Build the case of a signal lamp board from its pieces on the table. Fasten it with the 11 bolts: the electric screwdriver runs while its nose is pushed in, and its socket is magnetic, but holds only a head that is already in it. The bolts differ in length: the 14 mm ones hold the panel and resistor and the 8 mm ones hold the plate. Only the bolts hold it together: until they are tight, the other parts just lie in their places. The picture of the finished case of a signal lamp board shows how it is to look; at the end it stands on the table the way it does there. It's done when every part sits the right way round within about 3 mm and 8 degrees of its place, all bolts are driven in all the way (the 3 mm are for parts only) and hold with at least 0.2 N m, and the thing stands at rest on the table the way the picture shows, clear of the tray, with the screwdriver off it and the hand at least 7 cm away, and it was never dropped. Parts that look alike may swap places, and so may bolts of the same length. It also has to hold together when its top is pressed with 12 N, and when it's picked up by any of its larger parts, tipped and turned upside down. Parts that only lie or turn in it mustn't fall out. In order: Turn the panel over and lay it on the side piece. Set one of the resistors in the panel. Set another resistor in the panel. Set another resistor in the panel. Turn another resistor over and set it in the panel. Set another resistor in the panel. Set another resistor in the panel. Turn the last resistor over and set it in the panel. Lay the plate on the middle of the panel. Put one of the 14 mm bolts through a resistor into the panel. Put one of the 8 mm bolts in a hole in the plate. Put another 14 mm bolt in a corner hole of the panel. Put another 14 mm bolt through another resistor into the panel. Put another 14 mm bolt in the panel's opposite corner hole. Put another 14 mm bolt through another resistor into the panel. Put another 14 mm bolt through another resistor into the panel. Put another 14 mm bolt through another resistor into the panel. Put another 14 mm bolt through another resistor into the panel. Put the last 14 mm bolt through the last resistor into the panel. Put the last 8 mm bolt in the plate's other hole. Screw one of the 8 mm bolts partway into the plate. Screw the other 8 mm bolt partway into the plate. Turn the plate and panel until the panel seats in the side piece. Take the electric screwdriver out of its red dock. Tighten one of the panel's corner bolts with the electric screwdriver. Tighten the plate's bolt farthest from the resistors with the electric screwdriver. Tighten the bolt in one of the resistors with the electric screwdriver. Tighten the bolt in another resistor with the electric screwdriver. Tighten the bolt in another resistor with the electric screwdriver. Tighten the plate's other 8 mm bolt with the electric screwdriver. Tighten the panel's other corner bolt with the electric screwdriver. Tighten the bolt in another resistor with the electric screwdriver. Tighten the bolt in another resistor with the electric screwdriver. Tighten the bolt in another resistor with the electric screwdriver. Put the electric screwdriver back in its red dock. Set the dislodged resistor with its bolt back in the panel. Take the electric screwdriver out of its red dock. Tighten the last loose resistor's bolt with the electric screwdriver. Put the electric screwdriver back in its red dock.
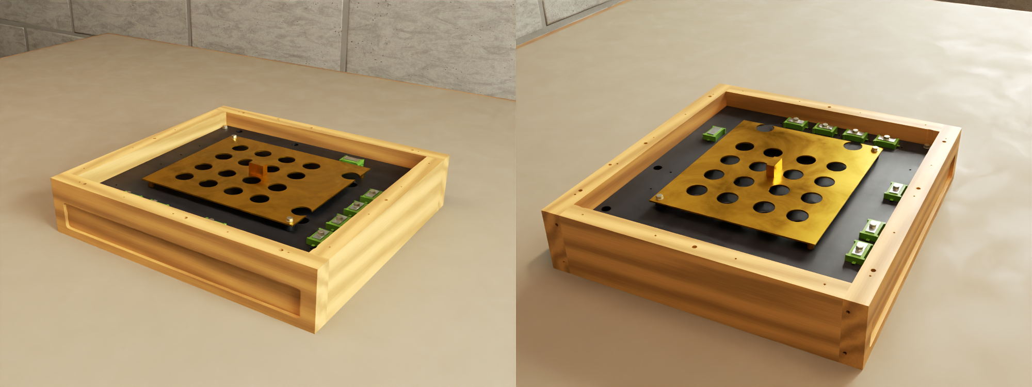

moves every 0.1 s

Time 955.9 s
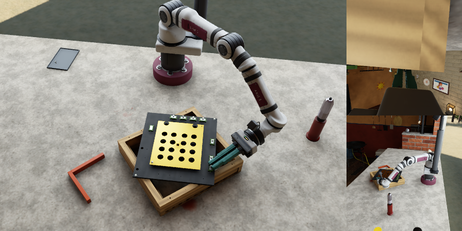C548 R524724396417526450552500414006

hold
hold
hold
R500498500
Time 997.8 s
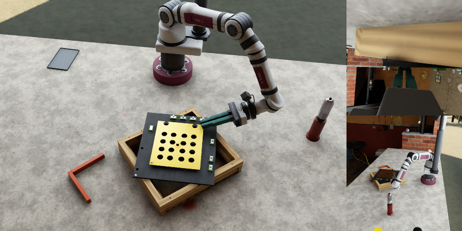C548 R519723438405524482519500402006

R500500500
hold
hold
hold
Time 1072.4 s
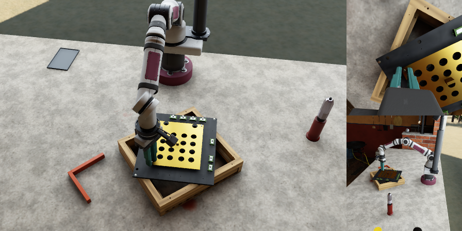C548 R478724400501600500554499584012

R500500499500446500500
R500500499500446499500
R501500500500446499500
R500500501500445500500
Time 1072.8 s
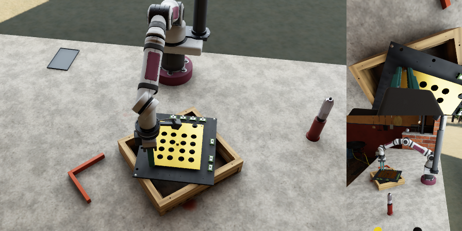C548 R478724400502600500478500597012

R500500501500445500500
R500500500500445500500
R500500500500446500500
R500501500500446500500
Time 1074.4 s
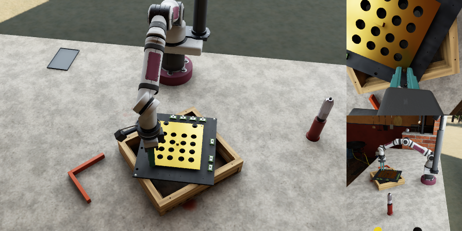C548 R478725400501600501522501402012

R500500499500456500500
R500500500500478500500
R500500500500494500500
hold
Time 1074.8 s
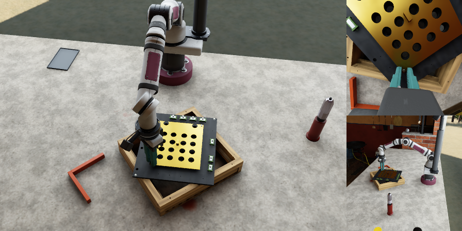C548 R478725400501600501566500425012

R500500500500500500495
hold
hold
R500500500500500500497
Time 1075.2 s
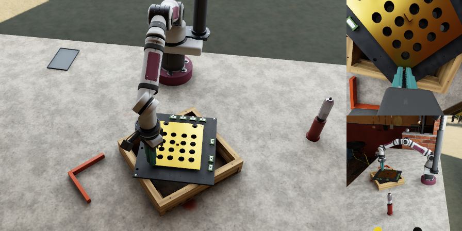C548 R478725400501600501567500425007

hold
hold
R500500500500500500507
hold
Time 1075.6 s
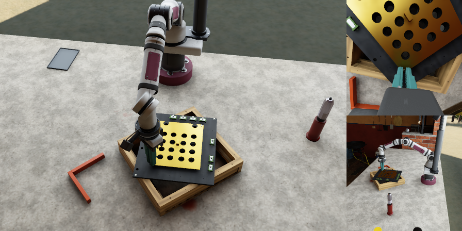C548 R478725400501600501567500425006

R500500500500510500500
R500501500500531500500
R500501501500548500500
R500501500500554500500
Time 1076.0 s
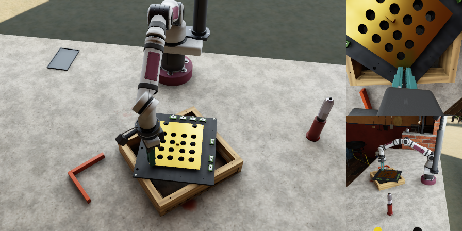C548 R478725400501600501542500409006

R500501500501554500500
R500501500501555500500
R500501500500554500500
R500501500500554500500
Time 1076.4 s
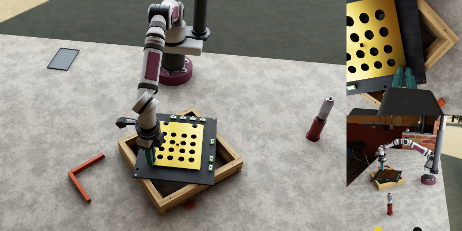C548 R478725400501600501454501411006

R500501500501554500500
R500501500501555500500
R500501500500555500500
R500501500500554500500
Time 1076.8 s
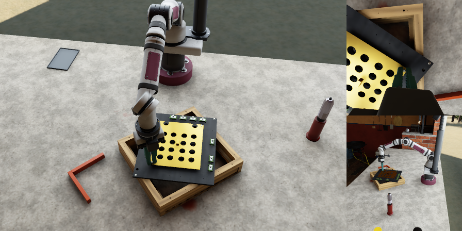C548 R478725400502600501407502463006

R500501500500554500500
R500501500501555500500
R500501500501555500500
R500501500500555500500
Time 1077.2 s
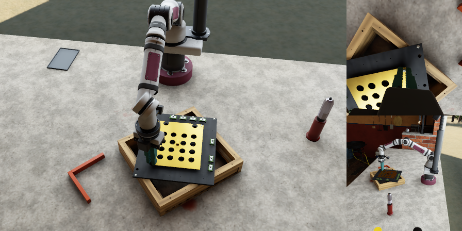C548 R478725400502600501409501542006

R500501500500554500500
R500501500500554500500
R500501500500554501500
R500501500500554500500
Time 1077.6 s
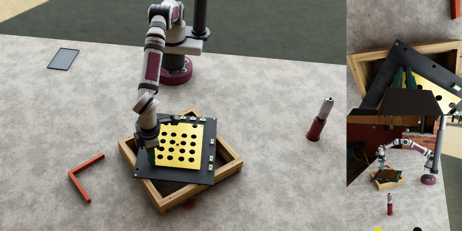C548 R478725400502600501467500594006

R500501500500555500500
R500501500500555500500
R500501500500555500500
R500501500500554500500
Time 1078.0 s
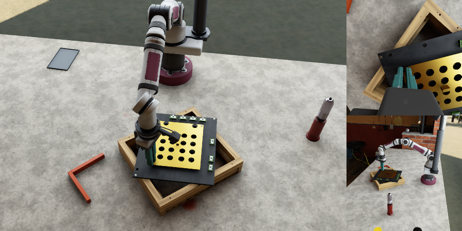C548 R478725400502600500554499584006

R500501500500554501500
R500501501500554501500
R500501501500554500500
R500501500500555500500
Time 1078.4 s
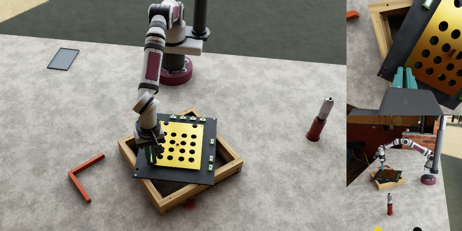C548 R478725400501600500598499519006

R500500500501545500514
R500500500500523500506
R500499500
hold
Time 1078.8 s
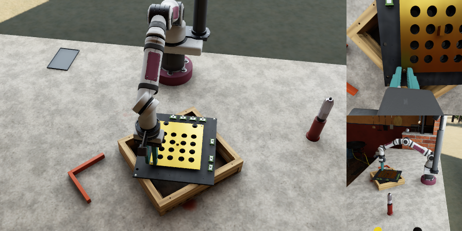C548 R478725400501600500598499478012

hold
hold
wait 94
R500495501500499500500
R500487501500496500500
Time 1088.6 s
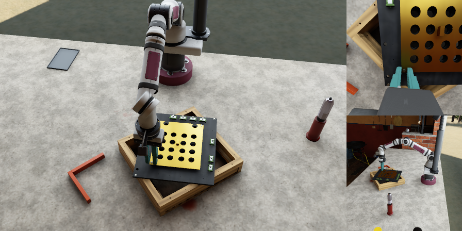C548 R478724400501600500598499479012

R502485502501489500500
R504490504501479500500
R506495506501472500504
R507497506500470500500
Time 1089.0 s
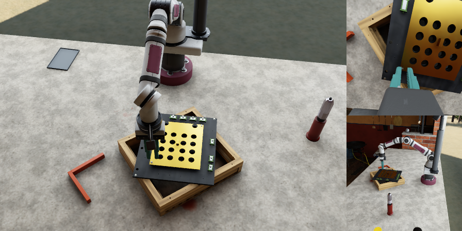C548 R479719402501600501600499507016

R508498507501470500500
R507498507501470499500
R506498506501470499500
R507497506500470500500
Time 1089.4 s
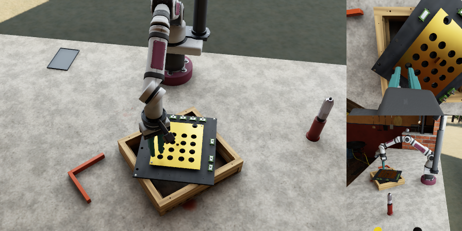C548 R482718405501600501587499549016

R507497506500469500500
R507498507501469499500
R507498507501470499500
R507497506501470500500
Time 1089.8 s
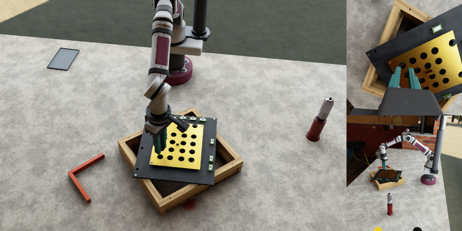C548 R485717407501600501556499583016

R507497506501470500500
R507497507500470499500
R507497507500470499504
R507497506501470500500
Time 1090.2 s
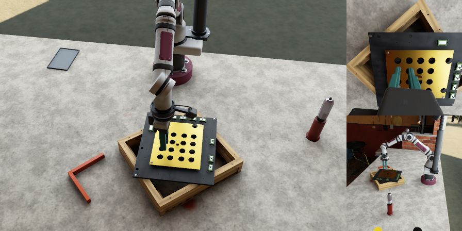C548 R488716410501600501515499599016

R507498506501470500500
R507499506501469500500
R507498506500469499500
R506497507500470499500
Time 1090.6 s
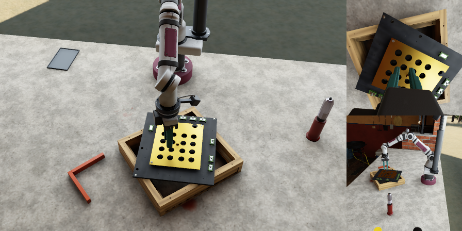C548 R491715413500600501469499595020

R506497506501470500500
R506498505501470500500
R506498506500470500500
R507497506500470500500
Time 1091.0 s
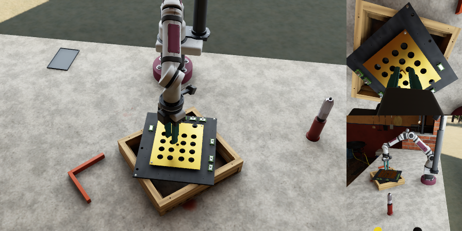C548 R494714415500600501431499572020

R507497506500469500504
R507498506501469500500
R506498506501471500500
R506499506500473500500
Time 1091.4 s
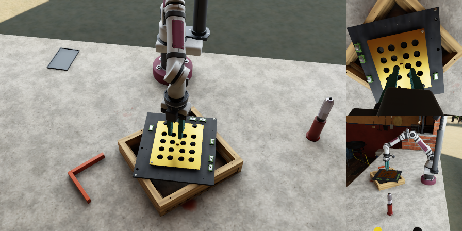C548 R497713418500600501406499535024

R505504504500478500500
R503512503501485500500
R502515502501492500500
R501514501500498500503
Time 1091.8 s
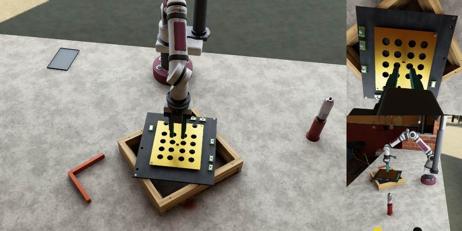C548 R498717420499600501401499511024

R500510500
hold
R500501500500500499495
hold
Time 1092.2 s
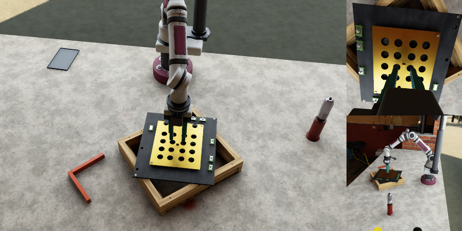C548 R498719420500600501401500511027

hold
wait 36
R500501500
R500502500
R500504500
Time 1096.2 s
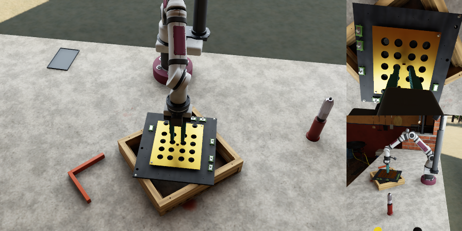C548 R498720420500600501401500511022

R500505499
R501505499
R501504499
R501504500
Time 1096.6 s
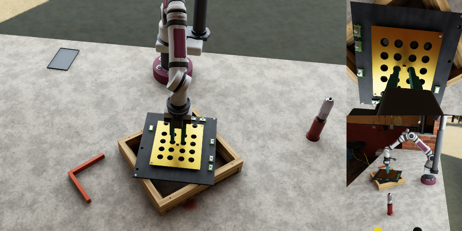C548 R498722419500600501401500511022

R500504500
R500504500
R500504500
R500504501
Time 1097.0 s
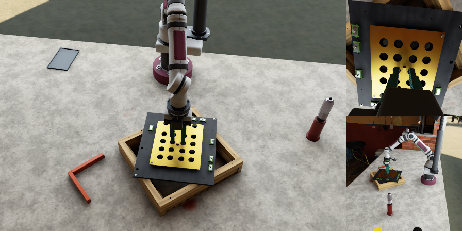C548 R498724419500600501401500511022

R500504501
R500503500
hold
hold
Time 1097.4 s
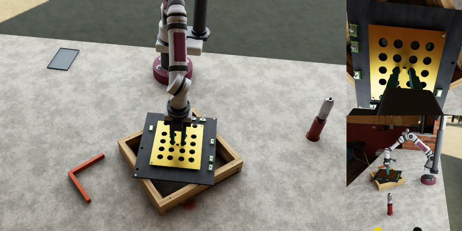C548 R498725419500600501401500511022

hold
hold
hold
R500500500500500500478
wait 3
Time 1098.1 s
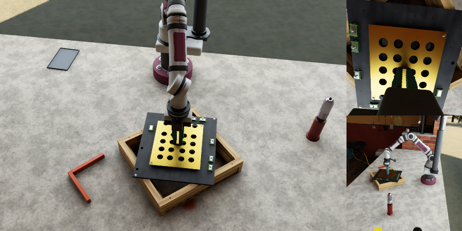C548 R498725419500600501401500511008

hold
hold
hold
hold
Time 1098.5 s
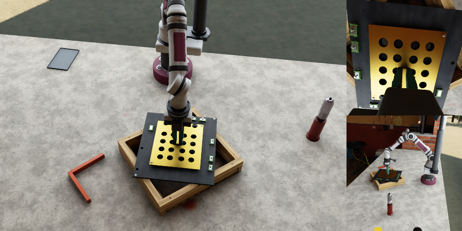C548 R498725419500600501401500511007

hold
hold
hold
hold
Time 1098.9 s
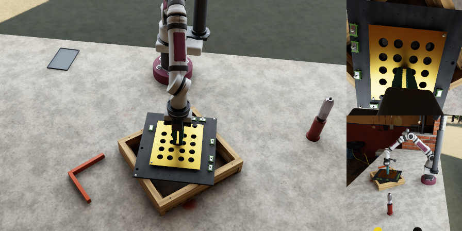C548 R498725419500600501401500511007

hold
hold
hold
hold
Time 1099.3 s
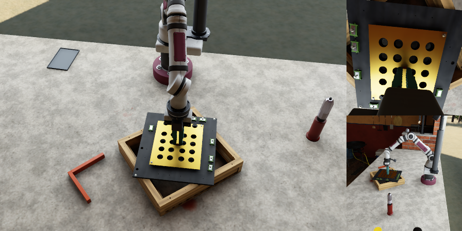C548 R498725419500600501401500511007

hold
hold
hold
hold
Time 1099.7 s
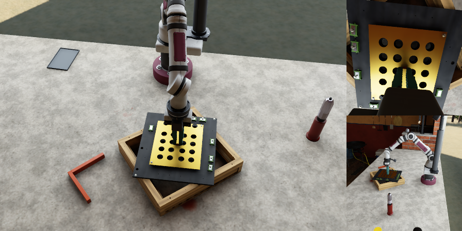C548 R498725419500600501401500511007

hold
hold
hold
hold
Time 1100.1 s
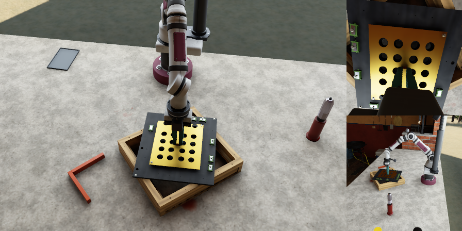C548 R498725419500600501401500511007

hold
hold
hold
hold
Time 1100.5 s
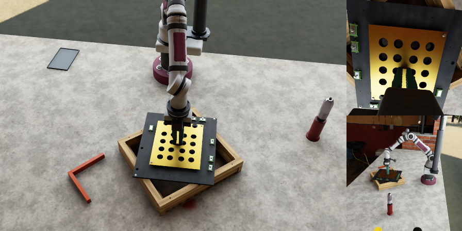C548 R498725419500600501401500511007

hold
hold
hold
hold
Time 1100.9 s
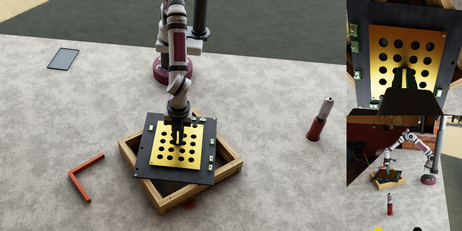C548 R498725419500600501401500511007

hold
hold
hold
hold
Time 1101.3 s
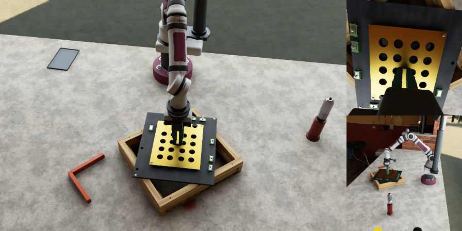C548 R498725419500600501401500511007

hold
hold
hold
hold
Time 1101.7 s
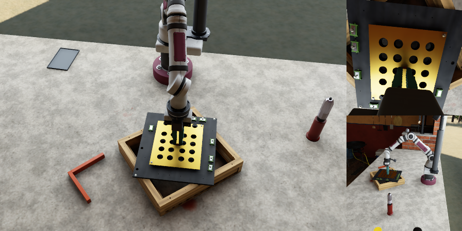C548 R498725419500600501401500511007

hold
hold
hold
hold
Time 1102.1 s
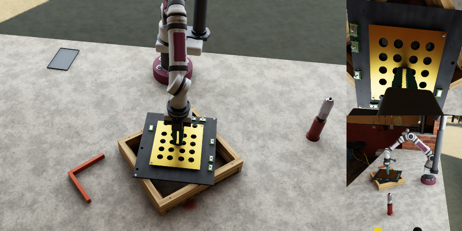C548 R498725419500600501401500511007

hold
R500499501
R500497501
R500496500
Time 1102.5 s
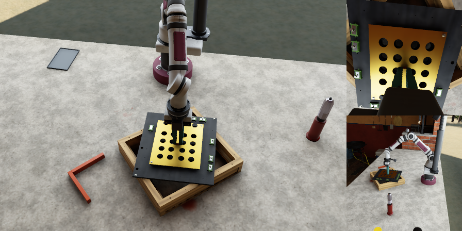C548 R498724420500600501401500511007

R500495499
R500494499
hold
hold
